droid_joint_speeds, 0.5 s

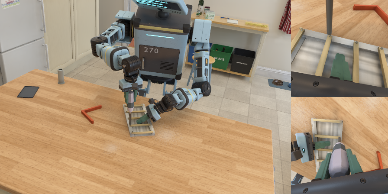R joints 107 16 -83 67 87 -94 14, 585 -91 951, -7 3 -100, 60 -80 -7, 33. L joints 50 12 -42 85 56 -53 142, 522 -45 779, 27 -74 -61, -94 -34 0, 0. Torso joints 440. Base. Camera 1815 101 1665, -87 -8 -48, -14 99 8

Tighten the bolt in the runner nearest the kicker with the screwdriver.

[0.00, 0.04, -0.05, 0.17, -0.05, 0.05, 0.18, 1.00, 0.00, 0.00, 0.00, -0.01, 0.01, 0.01, -0.01, 1.00, 0.002, 0.000, 0.000, 0.000]
